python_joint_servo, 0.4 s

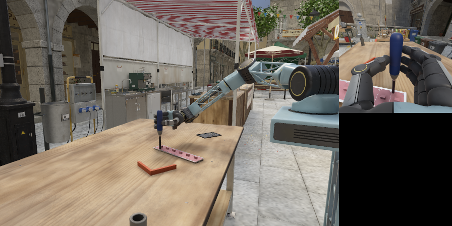R joints 54 81 50 86 34 69 -42, 756 -8 923, 9 100 0, 100 -9 0, 25, tips 0 -26 175, 30 23 178, 0 23 178, -30 23 178. Torso joints 505. Base. Camera 82 1012 1177, 51 -84 -16, -86 -52 0
arm.servo_j([0.949, 1.406, 0.869, 1.493, 0.587, 1.210, -0.733])
arm.gripper.move(0.025)
arm.move_thumb(0.000, -0.026, 0.175)
arm.move_index(0.030, 0.023, 0.178)
arm.move_middle(0.000, 0.023, 0.178)
arm.move_ring(-0.030, 0.023, 0.178)
torso.move(0.505)
base.move(0.000, 0.000, 0.000)

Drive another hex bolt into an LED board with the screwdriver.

arm.servo_j([0.957, 1.403, 0.874, 1.507, 0.582, 1.202, -0.751])
arm.gripper.move(0.010)
arm.move_thumb(0.000, -0.001, 0.165)
arm.move_index(0.030, 0.008, 0.173)
arm.move_middle(0.000, 0.008, 0.173)
arm.move_ring(-0.030, 0.008, 0.173)
